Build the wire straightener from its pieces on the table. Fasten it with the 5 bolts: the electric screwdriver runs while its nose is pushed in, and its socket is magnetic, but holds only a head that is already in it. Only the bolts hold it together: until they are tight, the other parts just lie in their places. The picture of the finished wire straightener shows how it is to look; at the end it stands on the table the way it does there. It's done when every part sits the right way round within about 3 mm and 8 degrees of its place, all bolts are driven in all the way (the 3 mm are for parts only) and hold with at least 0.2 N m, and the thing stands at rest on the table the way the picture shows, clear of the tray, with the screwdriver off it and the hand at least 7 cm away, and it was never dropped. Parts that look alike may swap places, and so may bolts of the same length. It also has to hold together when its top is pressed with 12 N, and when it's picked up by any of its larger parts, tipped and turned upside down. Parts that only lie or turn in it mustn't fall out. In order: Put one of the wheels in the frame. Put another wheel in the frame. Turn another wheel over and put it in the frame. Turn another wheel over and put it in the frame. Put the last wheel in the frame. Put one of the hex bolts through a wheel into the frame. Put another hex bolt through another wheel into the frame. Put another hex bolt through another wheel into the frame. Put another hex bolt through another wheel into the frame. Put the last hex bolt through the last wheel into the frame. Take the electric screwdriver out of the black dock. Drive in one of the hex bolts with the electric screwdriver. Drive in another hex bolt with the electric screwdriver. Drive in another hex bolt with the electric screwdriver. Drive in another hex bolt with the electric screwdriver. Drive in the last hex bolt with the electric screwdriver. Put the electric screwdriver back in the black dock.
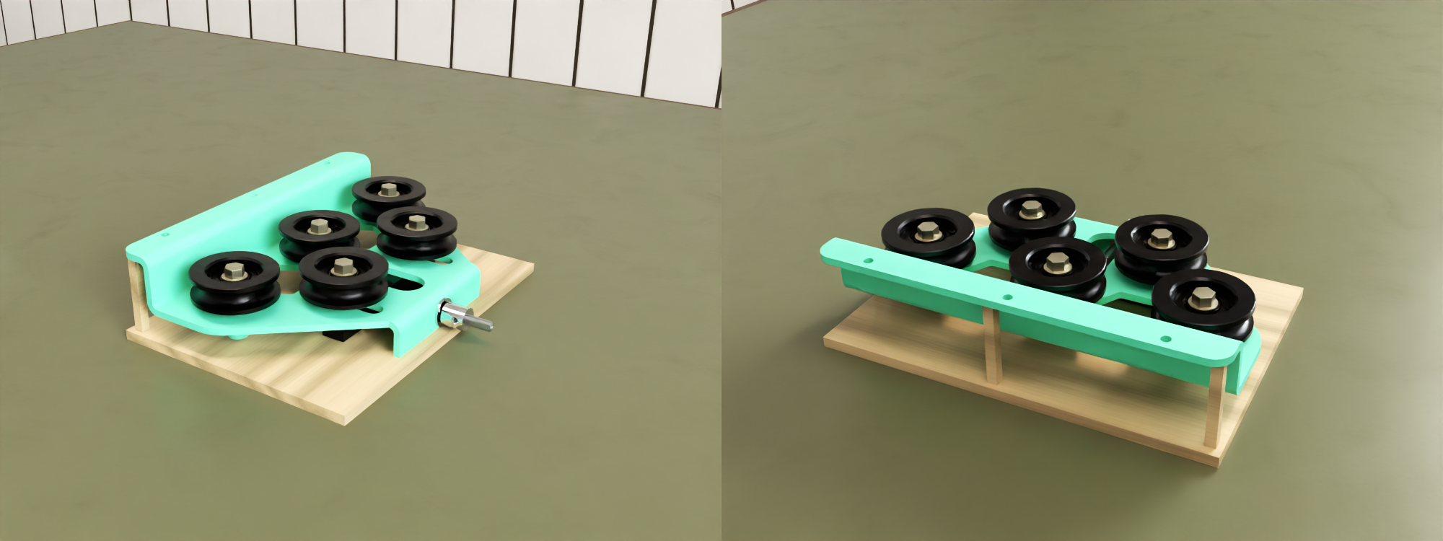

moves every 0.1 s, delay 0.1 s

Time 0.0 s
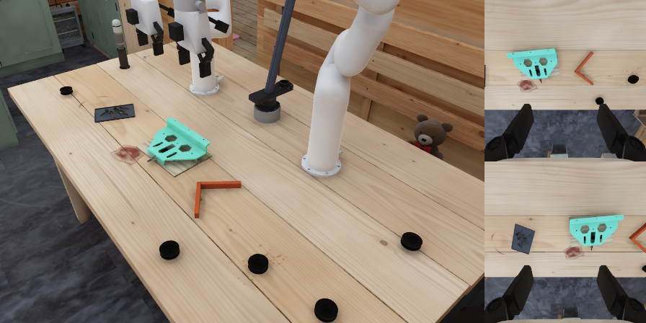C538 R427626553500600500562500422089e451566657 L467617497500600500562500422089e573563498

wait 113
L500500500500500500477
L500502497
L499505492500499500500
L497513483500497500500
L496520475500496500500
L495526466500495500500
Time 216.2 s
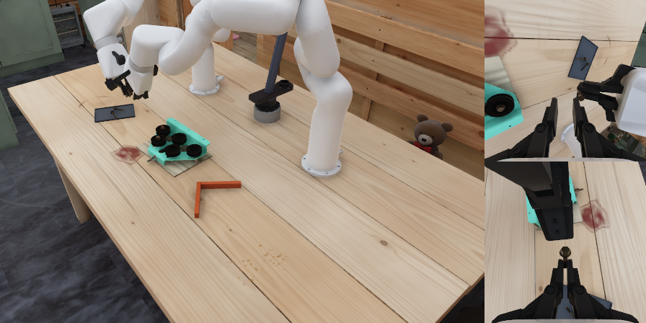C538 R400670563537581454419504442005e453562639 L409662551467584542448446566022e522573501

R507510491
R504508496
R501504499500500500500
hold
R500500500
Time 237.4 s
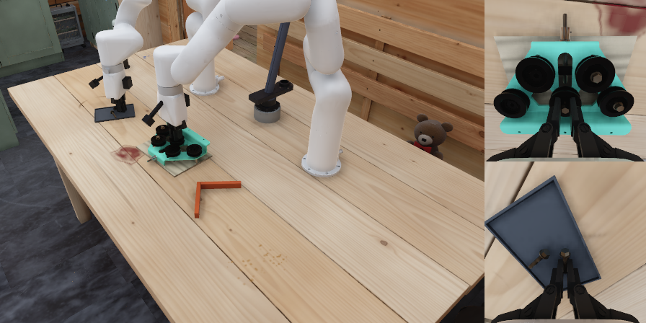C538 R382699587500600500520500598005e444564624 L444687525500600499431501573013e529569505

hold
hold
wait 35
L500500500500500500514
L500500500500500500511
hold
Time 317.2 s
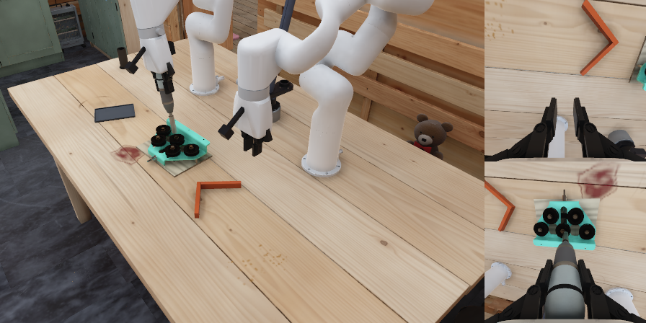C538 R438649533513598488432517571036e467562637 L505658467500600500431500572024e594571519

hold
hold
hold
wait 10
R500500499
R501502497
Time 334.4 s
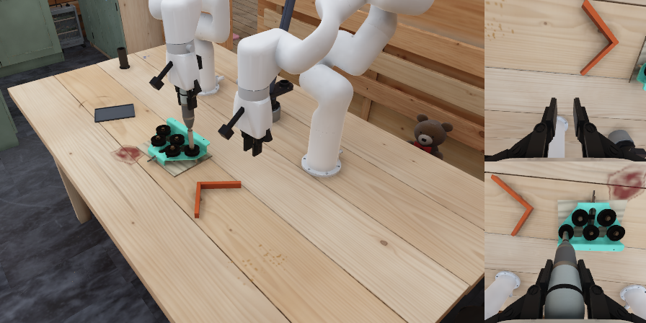C538 R458650512503600497431505572036e457563618 L505658467500600500431500572024e594571519

R501502498502500502500
hold
hold
hold
hold
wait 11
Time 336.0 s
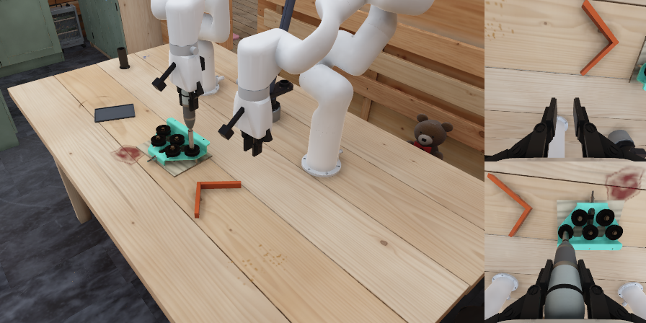C538 R459650511500600500431500572036e456564615 L505658467500600500431500572024e594571519

R500504501
R500505501
R500506501
hold
R500506503
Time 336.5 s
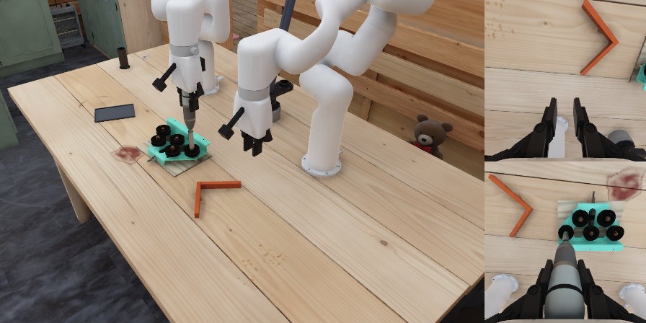C538 R459651511500600499431501572036e456564615 L505658467500600500431500572024e594571519

hold
R500503500
R500505500
hold
R500505501
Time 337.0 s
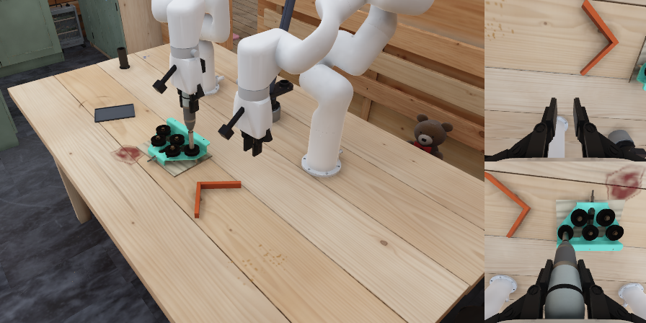C538 R459652511499600500431499572036e456564615 L505658467500600500431500572024e594571519

R499505501
R499505502
R499506502
hold
R499506502
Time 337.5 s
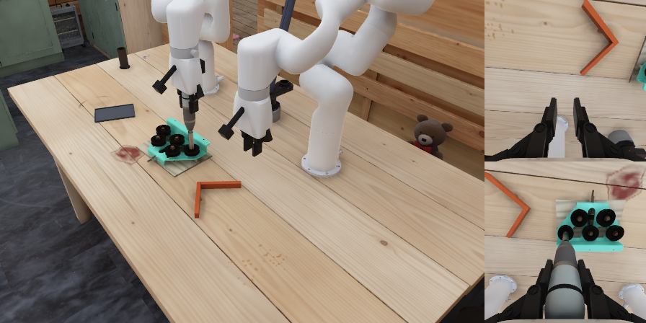C538 R459652512499600500431500572036e456564615 L505658467500600500431500572024e594571519

hold
hold
R499506502
hold
hold
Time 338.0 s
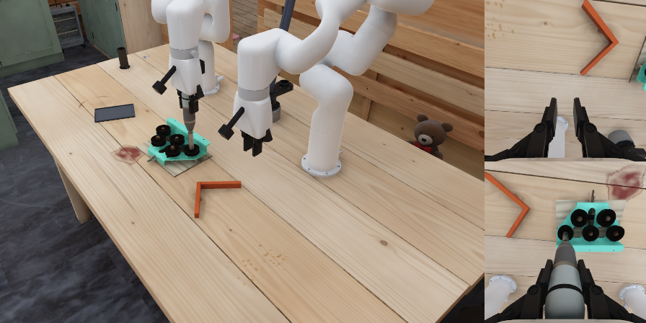C538 R459653512500600500431500572036e456564615 L505658467500600500431500572024e594571519

R499506501
hold
R499506501
R500506502
R500506502
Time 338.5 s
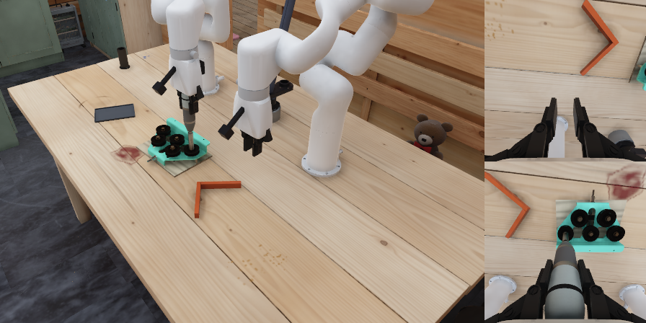C538 R459653512500600500431500572036e456564615 L505658467500600500431500572024e594571519

R500506502
hold
R499506502
hold
R500507501
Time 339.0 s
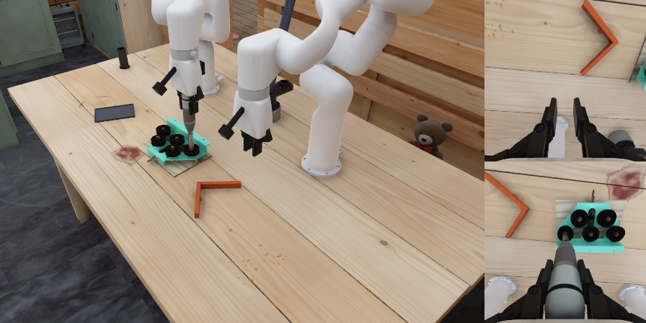C538 R459654512499600500431500572035e456564615 L505658467500600500431500572024e594571519

hold
R500507502
hold
hold
hold
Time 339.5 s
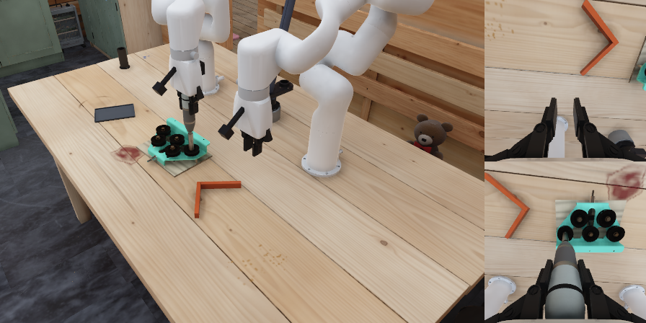C538 R458654512499600500431500572036e456564615 L505658467500600500431500572024e594571519

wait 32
R500504501
R500499501
R497490501499500498500
R493480501498500497500
R481478503496500495500
R466484505494500494500
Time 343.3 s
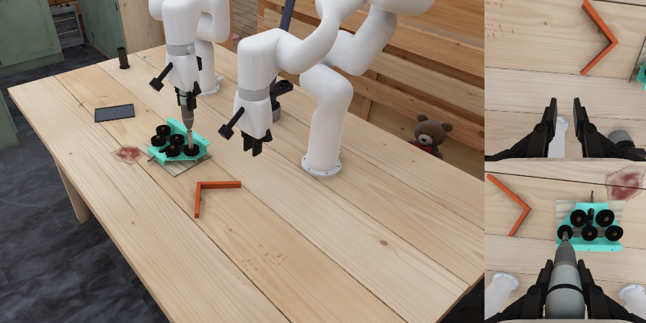C538 R456649512502600497431503572036e457563617 L505658467500600500431500572024e594571519

R455498510493500492500
R456501510493500492500
R470500508494500495500
R485504505
R496504501
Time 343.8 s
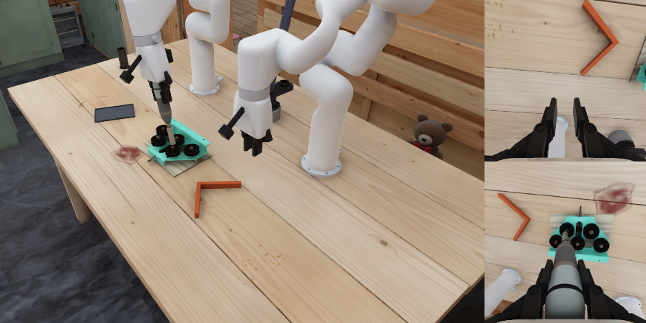C538 R439648516513598487432518571036e458562624 L505658467500600501431500572024e594571519

hold
R499499500
hold
hold
R499499500500500499500
hold
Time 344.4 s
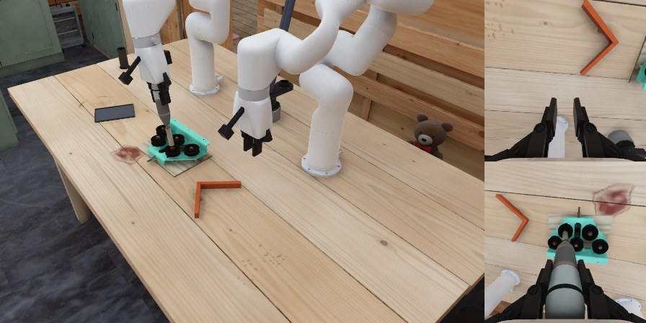C538 R438649517513598487432519571036e458562624 L505658467500600500431500572024e594571519

hold
hold
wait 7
R500500499
R500501499
R500502499
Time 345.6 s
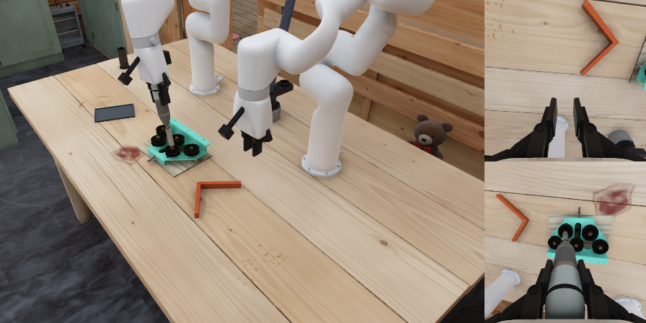C538 R437650516514598487432519571036e458562624 L505658467500600500431500572024e594571519

R501502500
hold
hold
hold
hold
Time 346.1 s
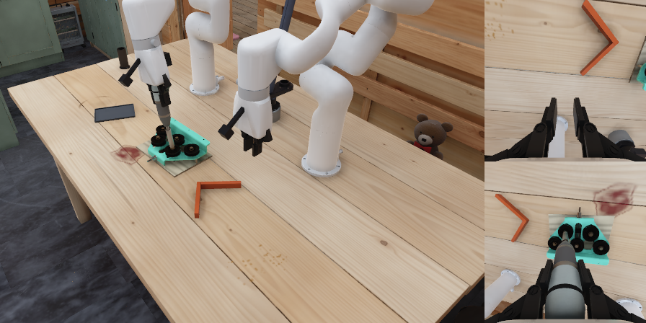C538 R438651516514598487432519571036e457562624 L505658467500600500431500572024e594571519

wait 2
R500500500
R500501500
R501501499
R502502499
R502502500500500500500
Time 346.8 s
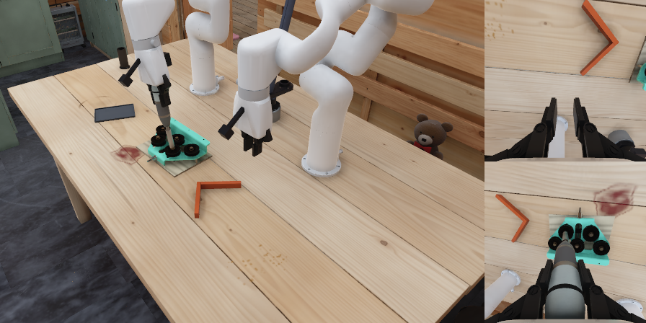C538 R438651516514598487432519571036e457562623 L505658467500600500431500572024e594571519

R502502500
R502501500
R502501499
R504500497502500501500
R506500495504500503500
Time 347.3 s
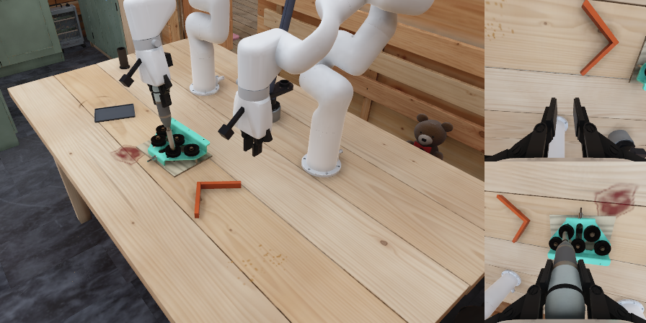C538 R438651516513598486432519571036e458562623 L505658467500600500431500572024e594571519

R507500494505500504500
R508500493506500505500
R508500493506500505500
R508500493506499506500
R506501495505500505500
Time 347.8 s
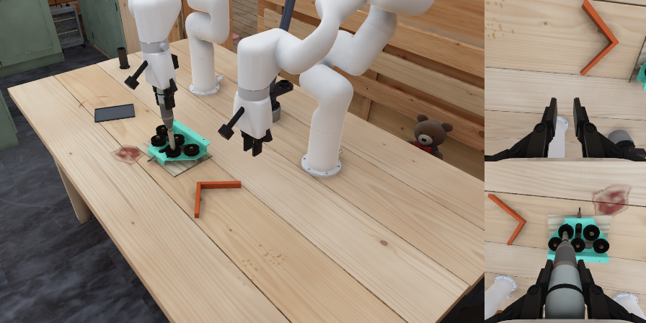C538 R442650512505600495431507572036e455563618 L505658467500600500431500572024e594571519

R504501497503500503500
R503501498502500502500
hold
R500501500
hold
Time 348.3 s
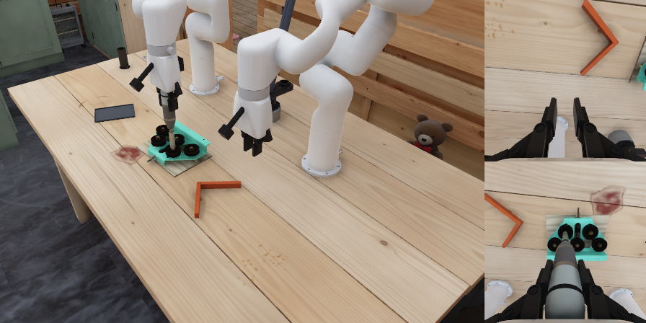C538 R444650510499600500431500572036e454564615 L505658467500600500431500572024e594571519

hold
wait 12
R499503501
R499504501
R499505501
R500505502
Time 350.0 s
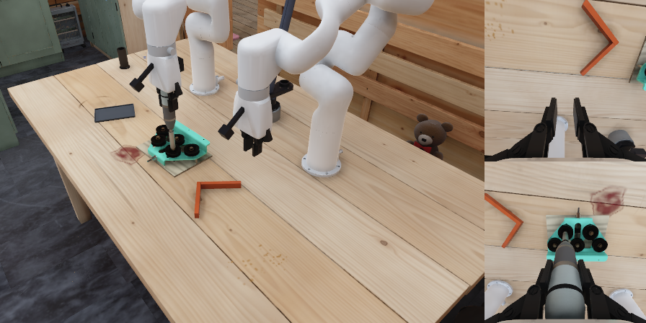C538 R444651511500600500431500572036e454564615 L505658467500600500431500572024e594571519

R501502500
R501503500
R500504500
R500505501
hold
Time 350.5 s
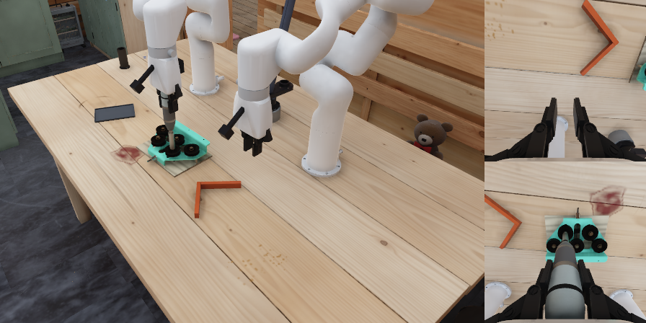C538 R444652511499600500431499572036e454564614 L505658467500600500431500572024e594571519

R501505501
hold
R501505500
R501505501
R501506501
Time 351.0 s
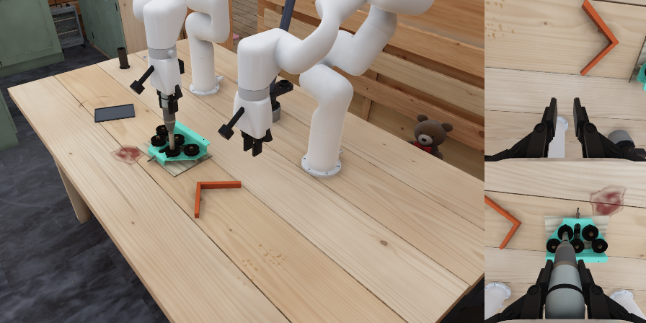C538 R444652511499600500431499572036e454564614 L505658467500600500431500572024e594571519

hold
hold
R501505501
R501506501
hold
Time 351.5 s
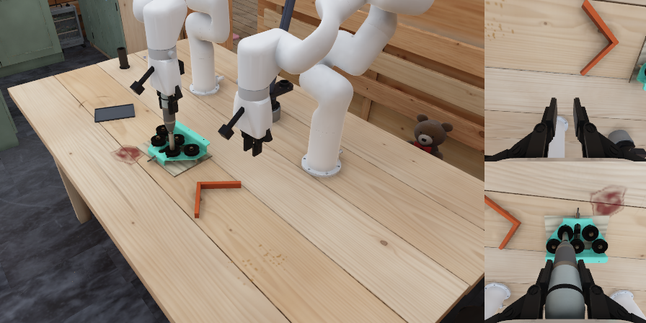C538 R444653511499600500431499572036e453564614 L505658467500600500431500572024e594571519

hold
R501506501
hold
hold
R501506501
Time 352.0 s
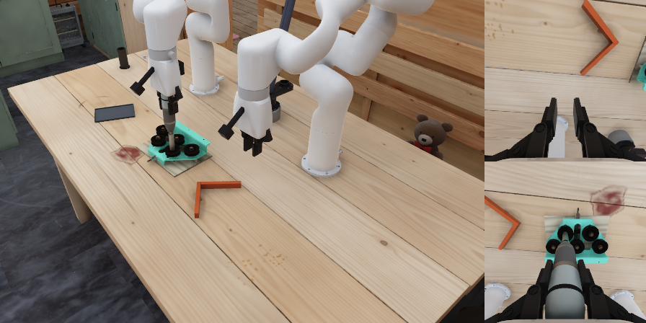C538 R444653511499600500431499572036e453564614 L505658467500600500431500572024e594571519

hold
hold
R501506501
hold
R501506501
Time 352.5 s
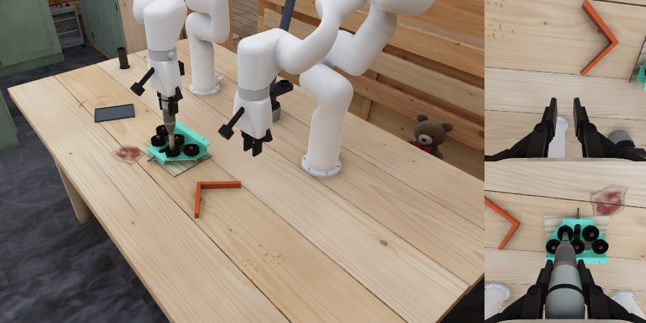C538 R444654511499600500431499572036e453564614 L505658467500600500431500572024e594571519

hold
R501506501
hold
hold
hold
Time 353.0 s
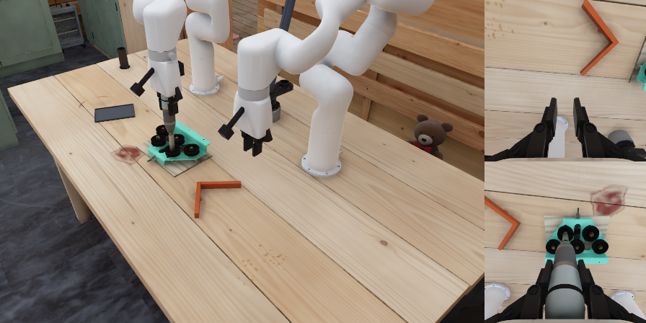C538 R444654511499600500431499572036e453564614 L505658467500600500431500572024e594571519

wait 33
R501505501
R501499500
R499492502499500498500
R493484506498500496500
R487478514496500495500
R474480524496500494500
R466491533494500493500
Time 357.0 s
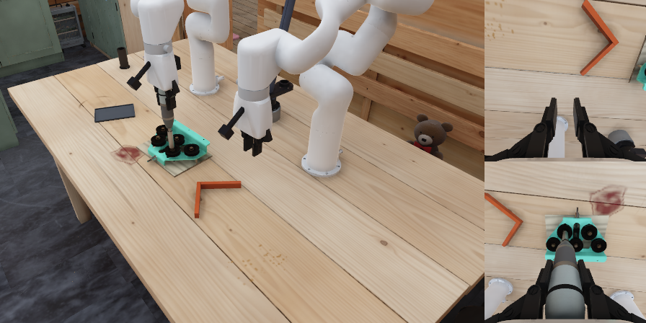C538 R441649514503600496431505572036e455563619 L505658467500600500431500572024e594571519

R460499537494501493500
R466498532493500494500e508498526
R478502523496500496500
R487505513
R496503504499500499500
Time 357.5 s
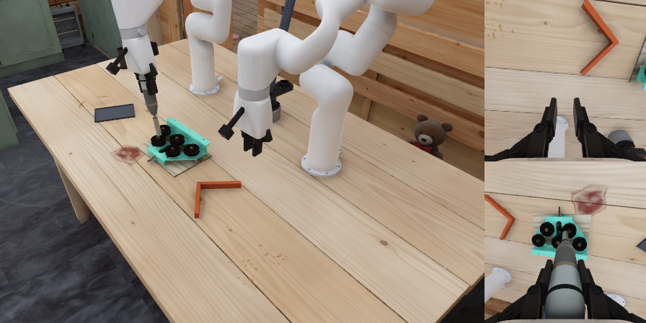C538 R425648530514598487432519571036e461561632 L505658467500600501431500572024e594571519

hold
hold
R500498500
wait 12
R500500500
R499502501
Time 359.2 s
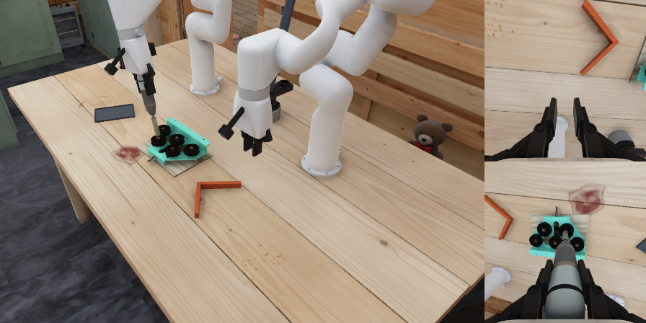C538 R424649531514598486432520571036e461561632 L505658467500600500431500572024e594571519

R498503501
R498503501
R499502500
hold
hold
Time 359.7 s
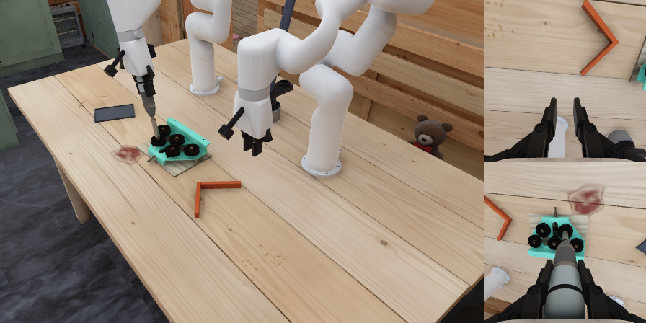C538 R424651531514598486432520571036e460561632 L505658467500600500431500572024e594571519

hold
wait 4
R501501500
R502501499
hold
R502501499
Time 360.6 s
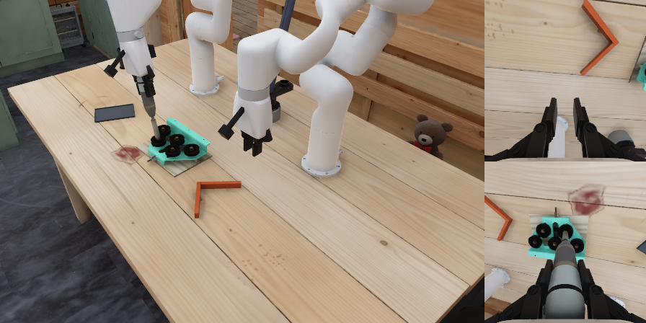C538 R424651531514598485432520571036e461561632 L505658467500600500431500572024e594571519

R502501499
R502501498
R504500497502500501500
R505500496503500502500
R507500493505499504500
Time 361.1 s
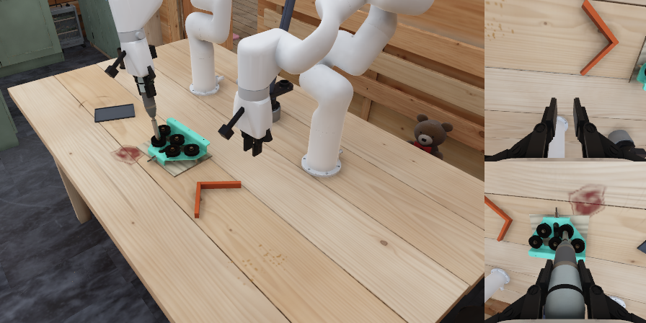C538 R425651530513598487432519571036e460561631 L505658467500600500431500572024e594571519

R508500493506499505500
R509500492507500506500
R509500492507500506500
R507500494506500505500
R504501496504500503500
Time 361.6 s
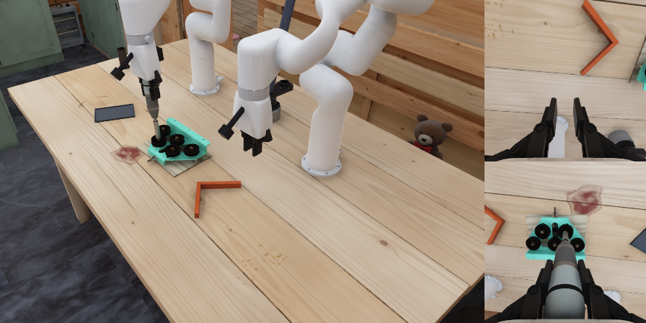C538 R429650526504600497431505572036e458562627 L505658467500600500431500572024e594571519

R502501499502500502500
R501501499501500501500
hold
hold
hold
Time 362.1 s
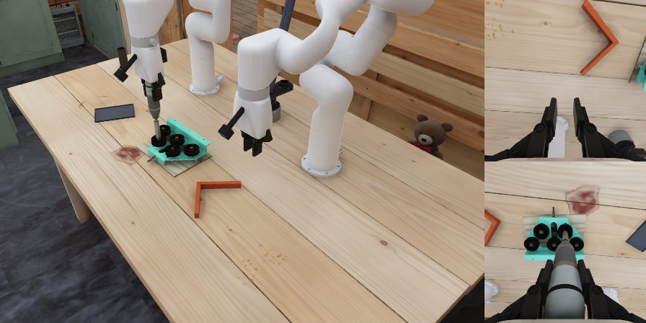C538 R430650525500600500430500572036e458562625 L505658467500600500431500572024e594571519

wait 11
R500502501
R500503501
R500504501
R500504501
R500505501
